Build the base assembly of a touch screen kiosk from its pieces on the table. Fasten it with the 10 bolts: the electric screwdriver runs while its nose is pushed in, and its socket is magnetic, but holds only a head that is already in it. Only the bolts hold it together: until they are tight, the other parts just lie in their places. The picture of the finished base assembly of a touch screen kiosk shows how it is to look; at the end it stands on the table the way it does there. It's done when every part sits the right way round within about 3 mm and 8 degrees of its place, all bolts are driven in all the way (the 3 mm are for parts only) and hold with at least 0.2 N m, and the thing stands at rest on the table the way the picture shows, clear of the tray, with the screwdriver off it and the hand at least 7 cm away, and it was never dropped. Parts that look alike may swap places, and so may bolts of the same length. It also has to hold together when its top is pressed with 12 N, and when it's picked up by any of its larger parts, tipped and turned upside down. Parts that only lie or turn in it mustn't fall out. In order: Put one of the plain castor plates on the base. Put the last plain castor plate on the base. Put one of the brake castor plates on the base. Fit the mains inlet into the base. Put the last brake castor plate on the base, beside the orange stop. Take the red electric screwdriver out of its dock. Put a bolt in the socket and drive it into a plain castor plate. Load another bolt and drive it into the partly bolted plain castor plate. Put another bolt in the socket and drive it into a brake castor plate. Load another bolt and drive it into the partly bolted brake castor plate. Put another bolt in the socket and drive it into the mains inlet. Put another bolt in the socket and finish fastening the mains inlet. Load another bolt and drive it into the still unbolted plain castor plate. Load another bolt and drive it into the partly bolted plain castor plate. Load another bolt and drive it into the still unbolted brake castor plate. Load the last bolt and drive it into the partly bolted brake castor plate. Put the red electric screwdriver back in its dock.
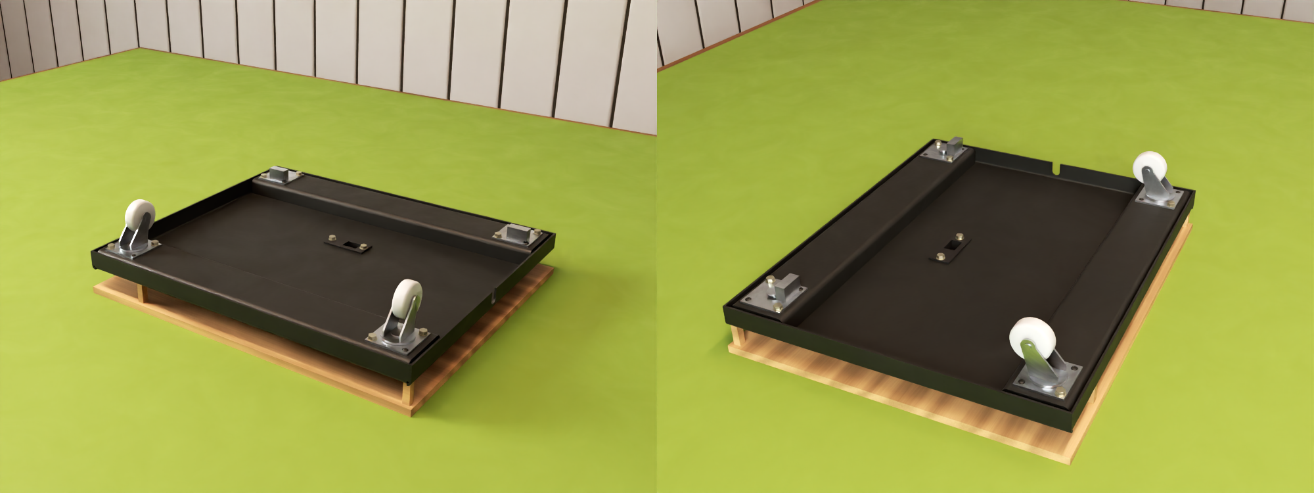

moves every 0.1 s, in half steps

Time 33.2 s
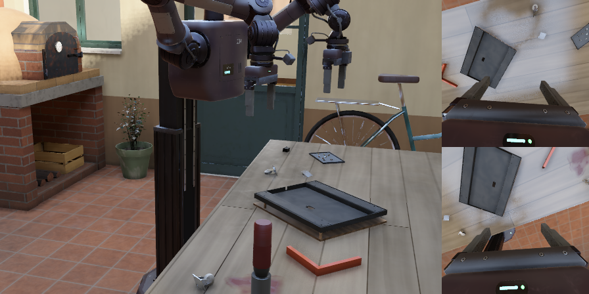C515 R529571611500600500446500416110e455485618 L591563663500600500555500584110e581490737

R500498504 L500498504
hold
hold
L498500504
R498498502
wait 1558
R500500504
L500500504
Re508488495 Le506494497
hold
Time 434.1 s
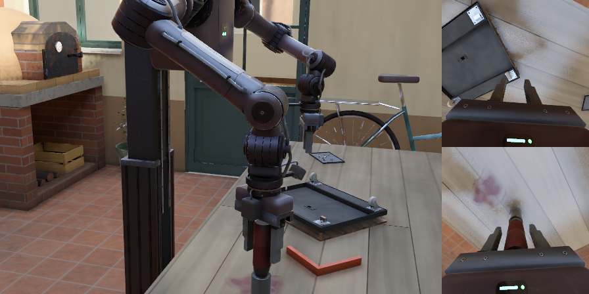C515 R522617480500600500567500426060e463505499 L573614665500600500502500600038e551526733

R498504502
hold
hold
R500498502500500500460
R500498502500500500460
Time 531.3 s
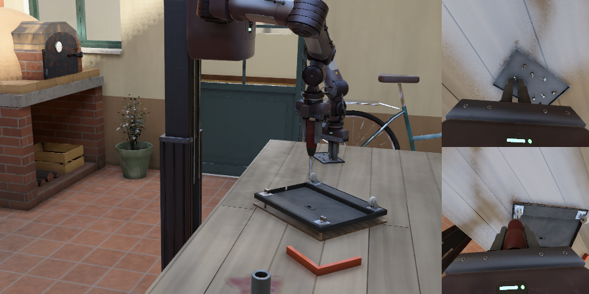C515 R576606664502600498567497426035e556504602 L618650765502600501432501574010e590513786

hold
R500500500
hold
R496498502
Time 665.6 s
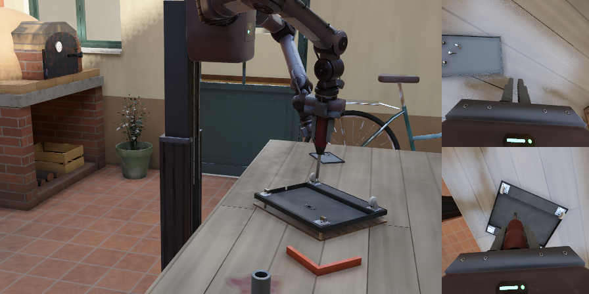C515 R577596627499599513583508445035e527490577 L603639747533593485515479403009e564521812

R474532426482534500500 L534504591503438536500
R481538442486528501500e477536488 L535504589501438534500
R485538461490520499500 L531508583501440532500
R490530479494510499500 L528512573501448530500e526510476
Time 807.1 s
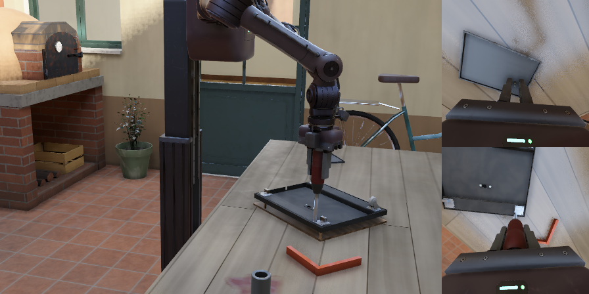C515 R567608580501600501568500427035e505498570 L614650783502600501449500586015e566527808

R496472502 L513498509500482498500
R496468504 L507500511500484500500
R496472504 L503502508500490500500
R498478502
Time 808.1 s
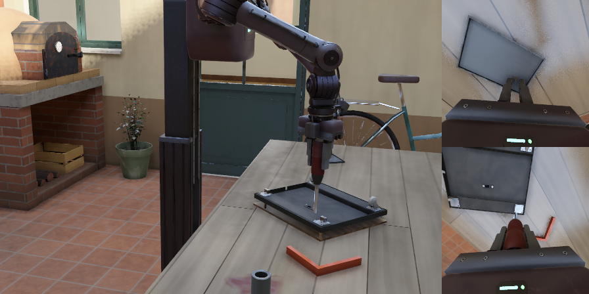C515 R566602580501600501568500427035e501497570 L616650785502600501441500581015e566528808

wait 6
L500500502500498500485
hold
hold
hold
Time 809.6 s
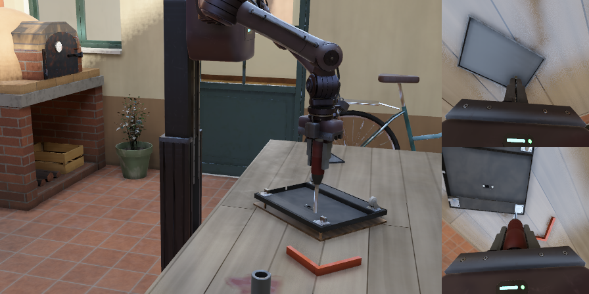C515 R567602580501600501568500427035e501497570 L616650785503600501441501581002e566528808

hold
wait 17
R498494500 L498496502
R498490500 L498490502
R500484504 L498478498500504498500
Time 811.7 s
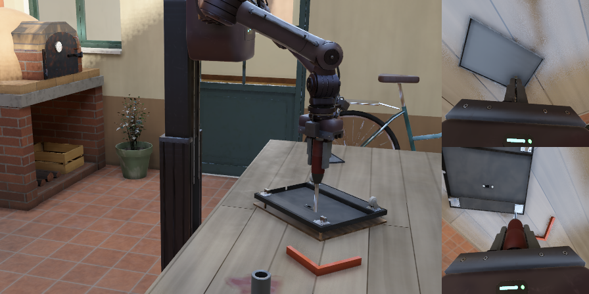C515 R567601580501600500568500427035e501497570 L616649785503600501442501581002e566527808

R501480510 L495468490500514498500
R502480518502500502500 L490466477498532496500
R504482528504500502500 L487468469497554492500e495472516
R508482543506500502500 L483474458495570490500
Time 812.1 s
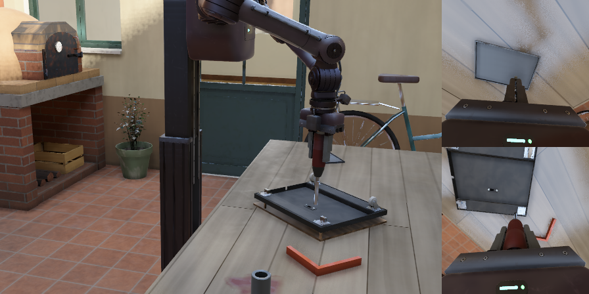C515 R568597585500600502568502427035e502496570 L614642779507600498470504595002e564522812

R513484555508500505500 L478480450495580488500
R517488564507500507500 L476484448495586486500
R520490570509500507500 L478486446495588486500
R522492574509500507500e557494513 L481488444497586486500
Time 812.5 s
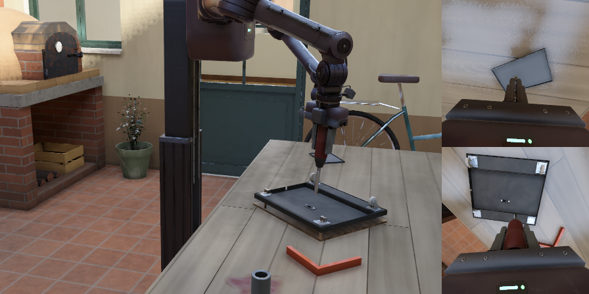C515 R572595600495599509567510427035e511495571 L609638767513598488534507594002e561518815

R522494576509500507500 L478490446500586482500
R524494576512498505500 L478492446500584478500
R524494578512500505500 L477496444502584476500e506498497
R524494578509500507500 L477496444504584472500
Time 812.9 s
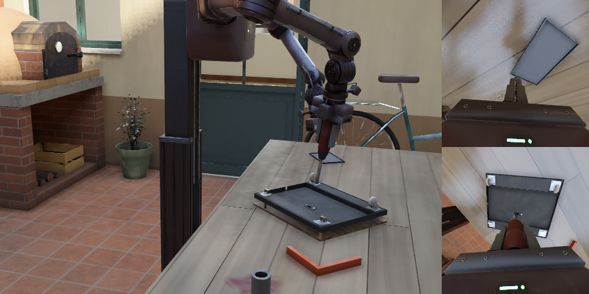C515 R578595617490598516567519428035e523495575 L605637755519596479584495554002e561517815

R523492580509500507500 L477496444505584470500
R523492580511500507500 L476498446505584470500
R522494576511500507500e554504531 L477498444505584470500
R522494574510500505500 L476498446509582469500e511510489
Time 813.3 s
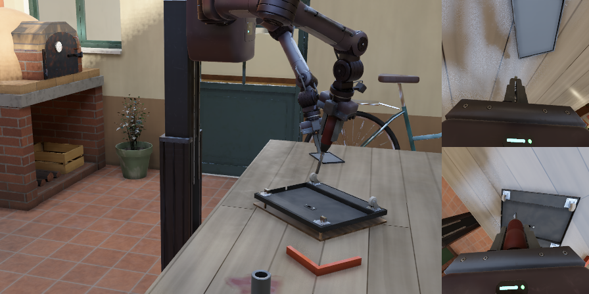C515 R583594634484596524566529430035e535497581 L600637743523592469596473493002e562519815

R522492576510500505500 L476496446511578463500
R522492578512500505500 L479496444511578459500
R520498576511500507500 L476498446513578459500
R524494576509500507500 L479496444513576459500
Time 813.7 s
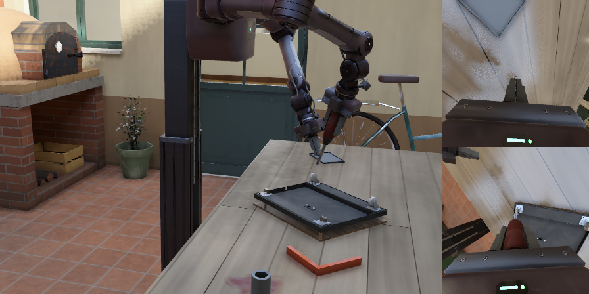C515 R589593651479593531564537433035e545499589 L596636731530587462563452440002e564522812

R522494576509500507500 L479498444514576457500e520518480
R522494574510500505500 L477498444514576455500
R518496572510500505500 L477500444516574453500
R517500566510500505500 L475502444518572451500
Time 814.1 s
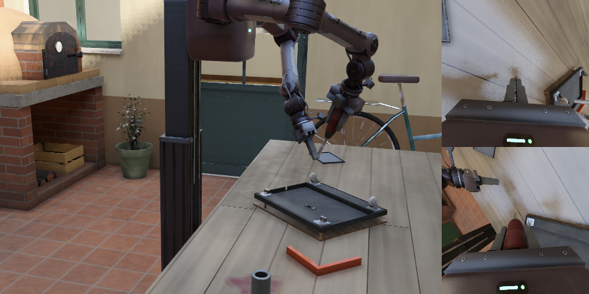C515 R594593668475589538562545436035e554503599 L591637718535581453502449414002e567526807

R511512555510500505500 L477502444520570448500
R506520543 L476504446521568446500e524530458
R501524534504500502500 L477504444521566446500
R498524524 L479502444520564448500
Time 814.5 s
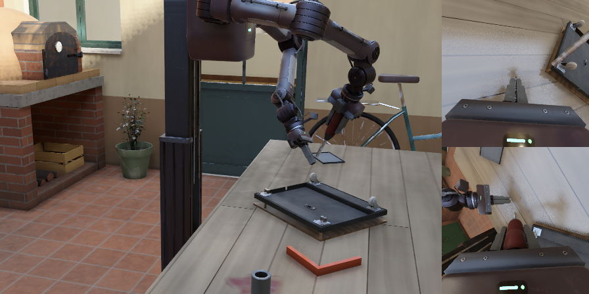C515 R595598677472587541561549438035e559507607 L586638706541574446443474422002e572533799

R495524516502500500500 L478502450518558449500e507532466
R493518509 L483502460513546459500
R491512507 L484502473510532473500e499516484
L491500483507518487500
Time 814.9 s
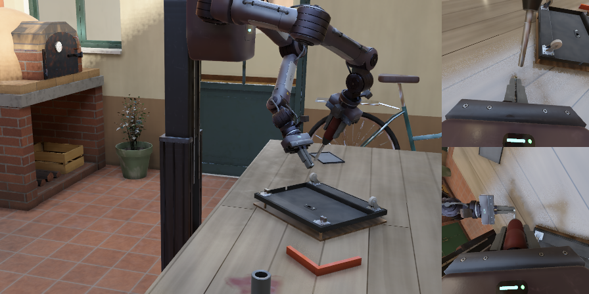C515 R594602680472587542561549438035e559510609 L583638698542569440418500443002e573539793

R498500500 L497500494502506494500
L498500500500502498500
hold
L498498500
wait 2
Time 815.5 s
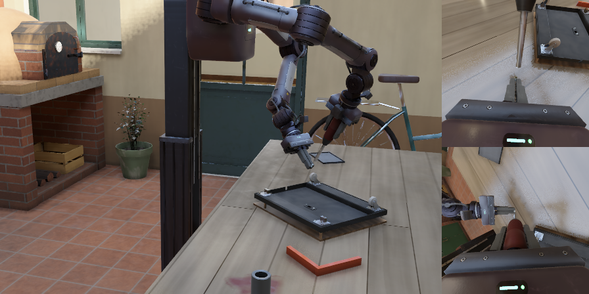C515 R595603680473587542561549438035e559511609 L583638698542568440417501444002e573539792

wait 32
R496498500
R496502504
R493506507
R493510511
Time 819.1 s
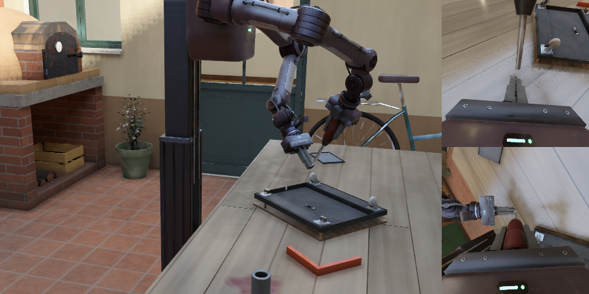C515 R594604681473587542561549438035e560511610 L583638698542568440417501444002e573539792

R493512511
R493510507
R494506503
R494502501
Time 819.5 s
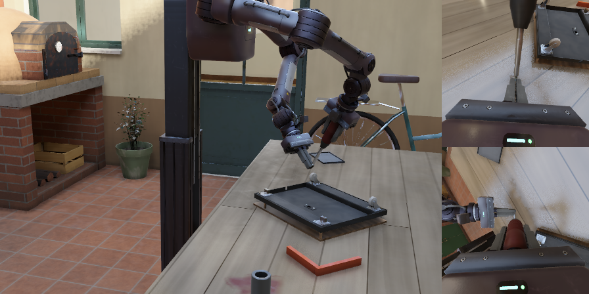C515 R594606683473587542561549438035e560513611 L583638698542568440417501444002e573539792

R496502502
hold
R498498500
hold
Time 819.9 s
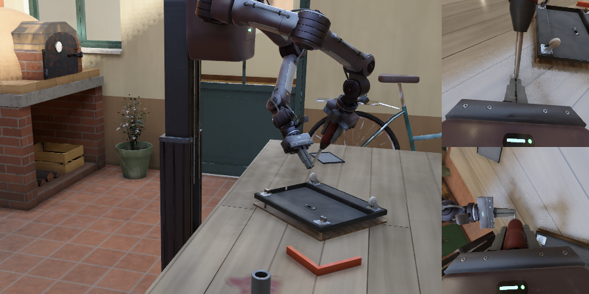C515 R593607683472587541561549438035e560514612 L583638698542568440417501444002e573539792

R496496502
R494496501
R494496499 L496496498
R494498496
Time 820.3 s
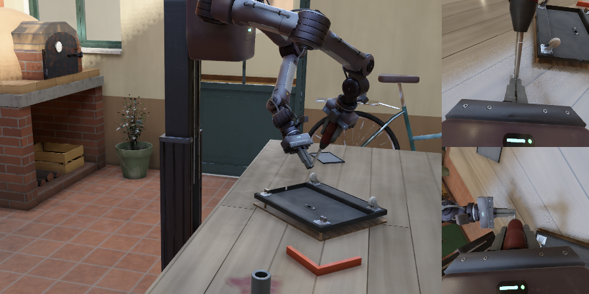C515 R593607683473587541561549437035e560513611 L583638698541568440417501444002e573539792

R497498494
R500500496
R502500500 L500498500
R500498504
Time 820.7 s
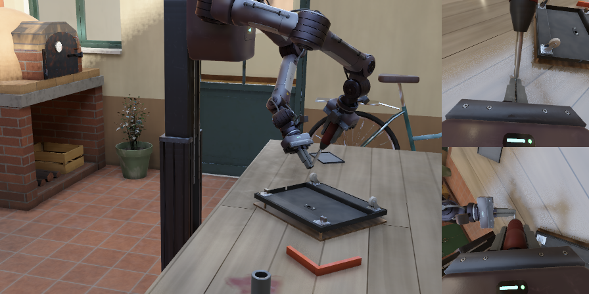C515 R593607683472586542561550438035e560514612 L583638698541569440417501444002e573539792

R496496506
R492496503e502494500
R490496499
R493500493
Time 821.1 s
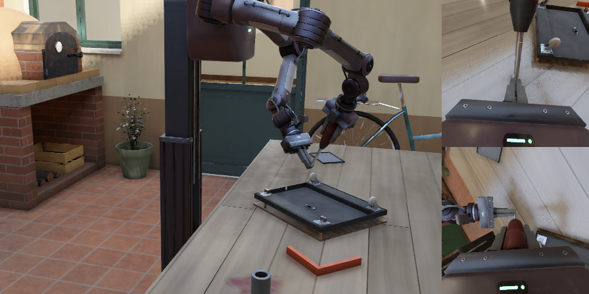C515 R593607684473587541561548437035e560513611 L583638698541569440417501444002e573539792

R495502492
R498502496
R500500502502492498500
R498500504512460481500
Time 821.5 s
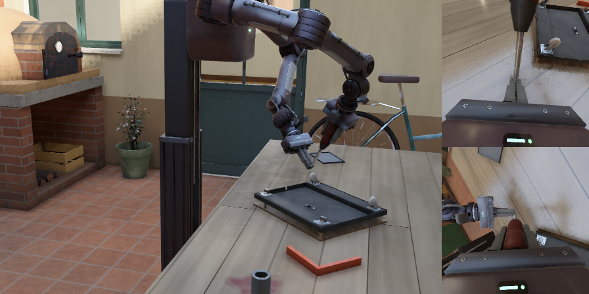C515 R593607683473586542562549440035e560513611 L583639698541569440417501444002e573539792

R494498503523428466500
R494500501528414458500
R494500501528412458500e513468517
R496500502528412458500 Le498502500
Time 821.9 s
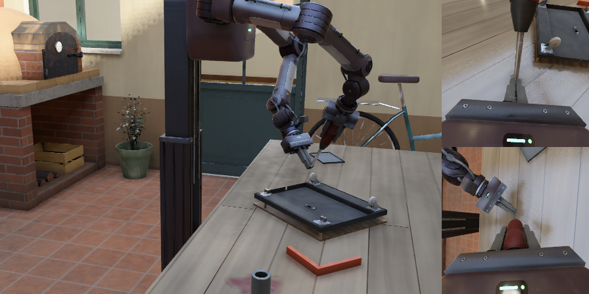C515 R593607683472586542595532496035e561508612 L583639698541569440417501444002e573538792

R496498500525420462500
R496498500516452479500
R498496500504484494500
hold
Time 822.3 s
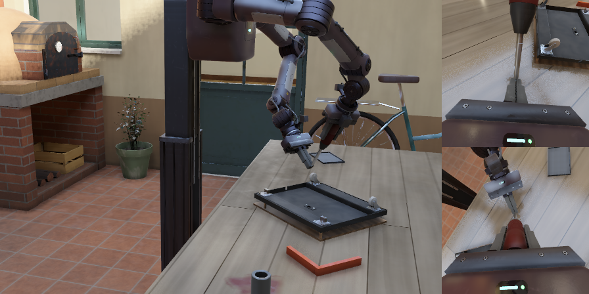C515 R593607683472586542593513535035e563504614 L583638698541568440417501444001e573539793

hold
hold
hold
hold
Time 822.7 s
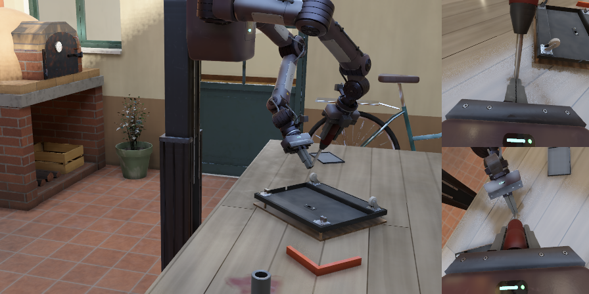C515 R593607683472586542593513535035e563504614 L583638698541568440417501444001e573539793

hold
hold
hold
hold
